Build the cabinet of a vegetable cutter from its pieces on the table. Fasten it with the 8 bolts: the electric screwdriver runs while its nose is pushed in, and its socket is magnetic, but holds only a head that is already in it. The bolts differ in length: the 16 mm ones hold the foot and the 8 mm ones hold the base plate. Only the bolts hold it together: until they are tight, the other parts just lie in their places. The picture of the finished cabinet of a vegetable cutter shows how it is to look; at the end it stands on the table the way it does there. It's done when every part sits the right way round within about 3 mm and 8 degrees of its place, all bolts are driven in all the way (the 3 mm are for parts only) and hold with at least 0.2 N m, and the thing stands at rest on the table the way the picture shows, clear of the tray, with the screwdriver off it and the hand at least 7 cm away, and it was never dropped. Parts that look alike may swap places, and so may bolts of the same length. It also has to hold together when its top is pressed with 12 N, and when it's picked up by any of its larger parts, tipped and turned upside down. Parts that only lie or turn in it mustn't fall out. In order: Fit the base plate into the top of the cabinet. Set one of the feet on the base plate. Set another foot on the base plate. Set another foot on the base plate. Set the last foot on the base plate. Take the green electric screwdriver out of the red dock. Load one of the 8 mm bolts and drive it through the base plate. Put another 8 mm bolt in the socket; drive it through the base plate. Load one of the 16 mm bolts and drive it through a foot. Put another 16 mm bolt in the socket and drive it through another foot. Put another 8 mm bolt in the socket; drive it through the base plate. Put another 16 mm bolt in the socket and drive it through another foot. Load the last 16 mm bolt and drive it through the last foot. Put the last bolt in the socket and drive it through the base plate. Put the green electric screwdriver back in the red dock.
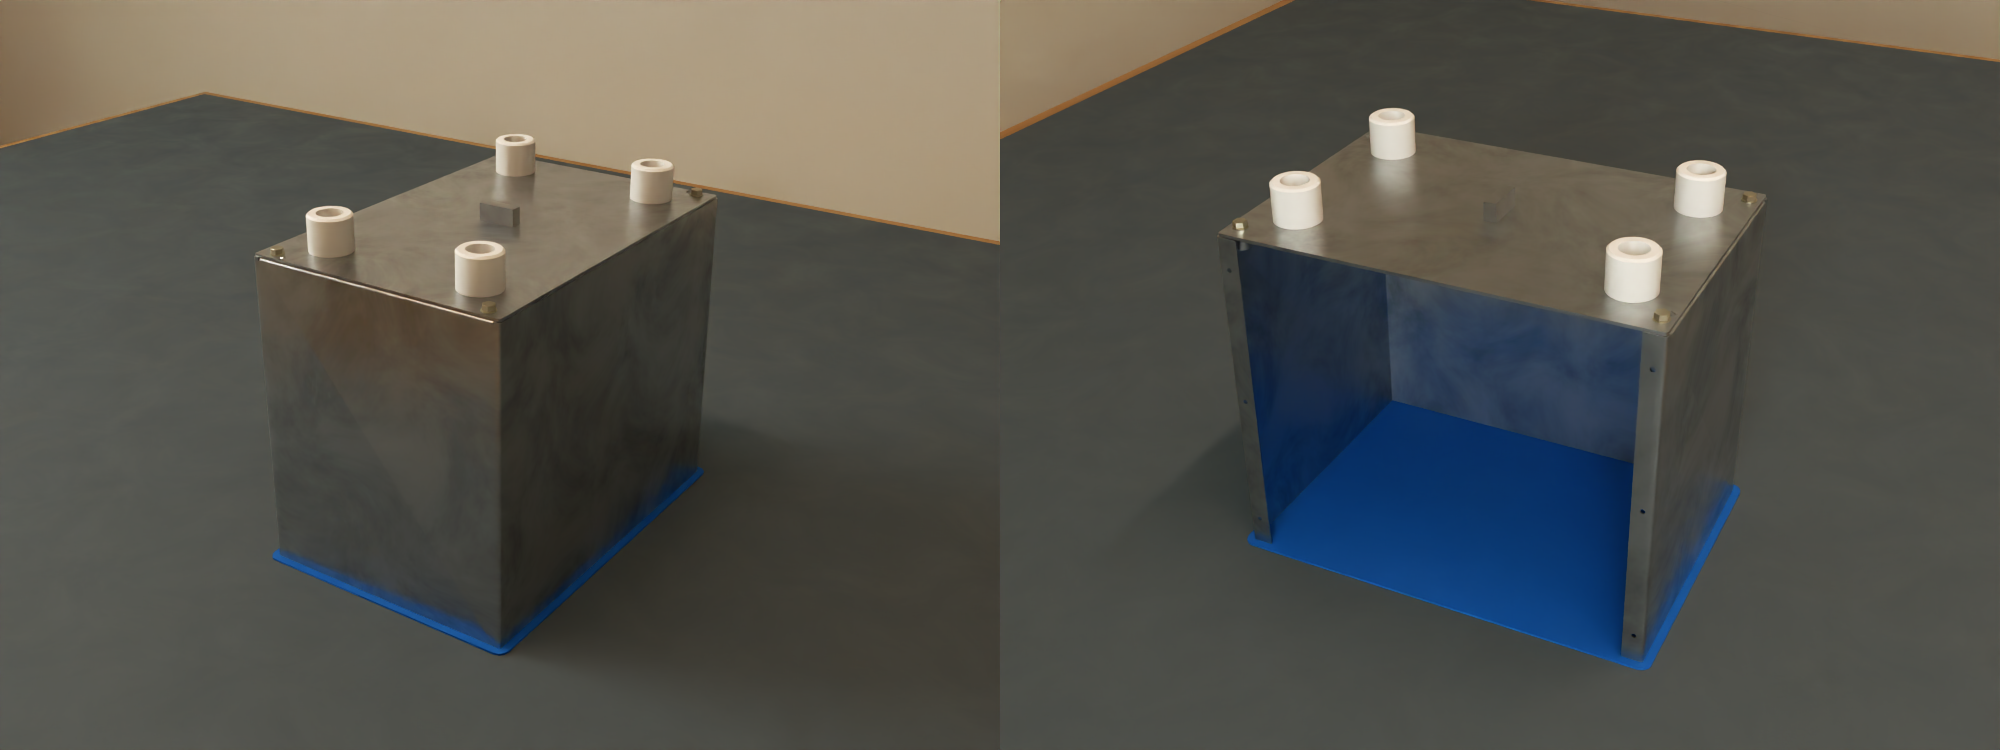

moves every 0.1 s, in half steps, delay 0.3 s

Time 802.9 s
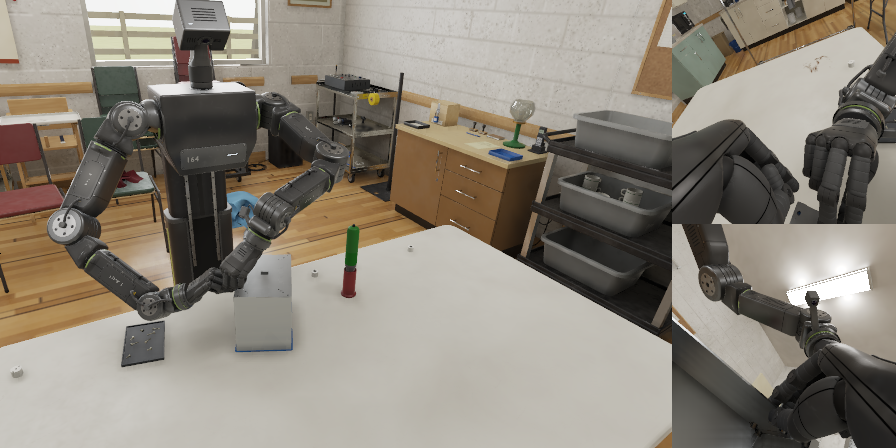C526 R452657477596528509528404502000t512536603i520543605m504544604r492536547l482535543e346634500 L450648466483596521557493582000t518463567i515459605m505463562r492466555l481467550e505596542

hold
Rt503512495
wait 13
Rt502511496
hold
hold
Rm501492496
hold
Rm500491496
Rm499490495
hold
Rm500491495
hold
R501504504
Rm498490494
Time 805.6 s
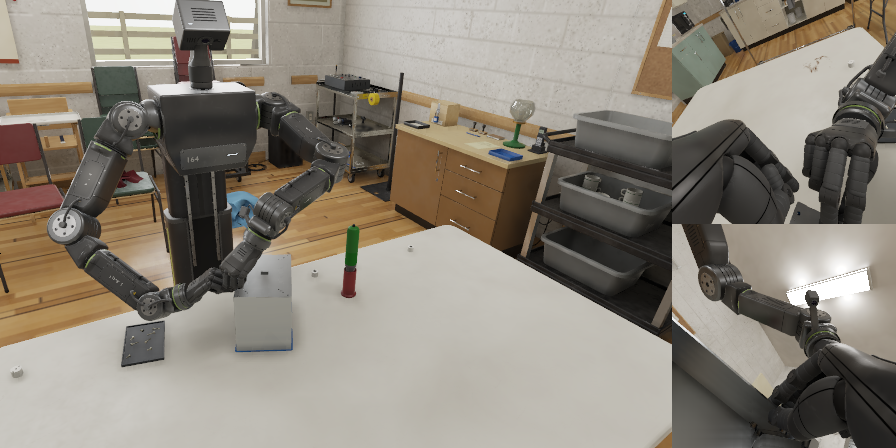C526 R452657477596528509528404502000t512536604i520543605m505544604r492536547l482535543e346634500 L450648466483596521557493582000t518463567i515459605m505463562r492466555l481467550e505596542

Rm498489494
Rm498490494
Rt503511496m500491495
hold
Rm501492496
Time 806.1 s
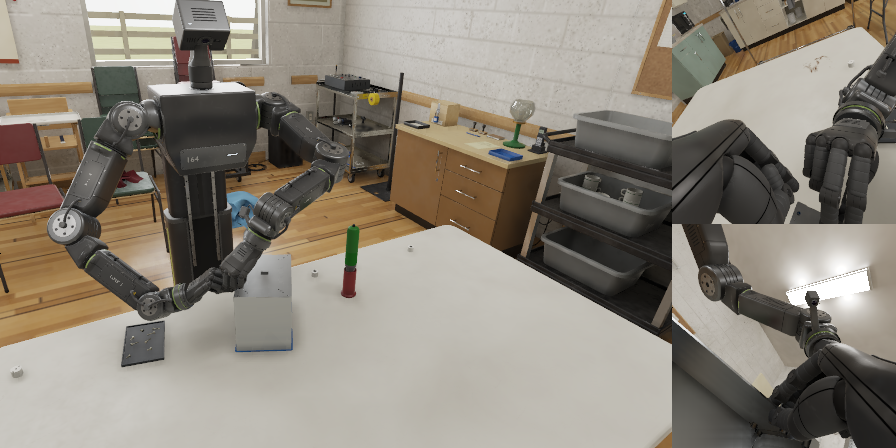C526 R452657477596528508528404502000t512536604i520543605m505544604r492536547l482535543e346634500 L450648466483596521557493582000t518463567i515459605m505463562r492466555l481467550e505596542

Rm499490495
hold
hold
hold
hold
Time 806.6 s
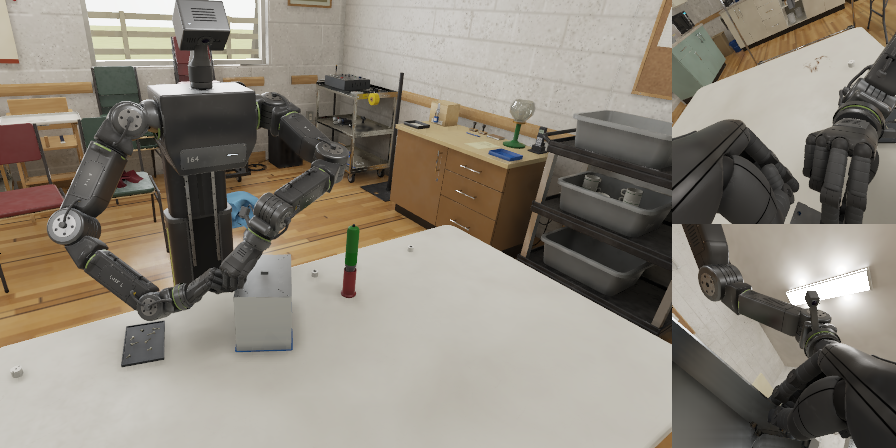C526 R452657477596528509528404502000t512536604i520543605m505545604r492536547l482535543e346634500 L450648466483596521557493582000t518463567i515459605m505463562r492466555l481467550e505596542

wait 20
Rt501507498i499496499m499494497
Rt500501500i500499500m500499500 L501494501
Rt500499500i500501500m500501500 L504486504
Rt500498500i500501500m500502500 L510472507499498499500
Rt500498499i500504500 L521460515497494497500
Rt500497500i500503500m500502500 L543450528496488496500e548462531
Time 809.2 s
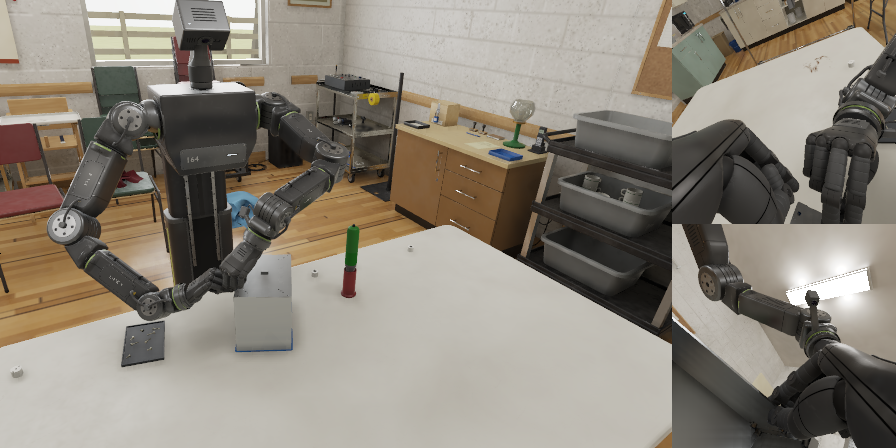C526 R451657477596528508528404502000t512535604i520544606m506545605r492536547l482535543e346634500 L450648466483596521557493582000t518463567i515459605m505463562r492466555l481467550e505596542

R500500503t500492500i500506498m500508500r500499502l500499501 L565448542494482494500
R496498501t500487501i500516498m500514500r500499503l500499502 L590450554496480493500
R487496502i500518496m500511500r500498506l500498505 L604454563496482493500
R472496500i500513498m500505500r500500504 L614458567496484493500
